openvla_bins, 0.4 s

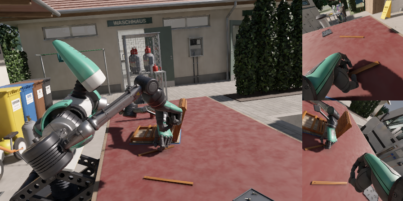R 61 115 758, 9 97 23, 67 -23 71, 0, tips 17 39 105, 19 50 107, 7 44 66, -10 41 59, -21 40 53. L 29 244 1029, -27 96 9, -35 -18 92, 13, tips 17 -27 107, 18 -67 107, 6 -44 74, -10 -40 66, -22 -39 60. Base. Camera 481, -9 -97 -22

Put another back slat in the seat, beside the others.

128 128 128 128 128 128 0 128 128 128 128 128 128 128 128 128 128 128 128 128 128 128 129 134 130 128 128 128 36 128 128 128 128 128 128 128 128 128 128 128 128 128 128 128 128 128 128
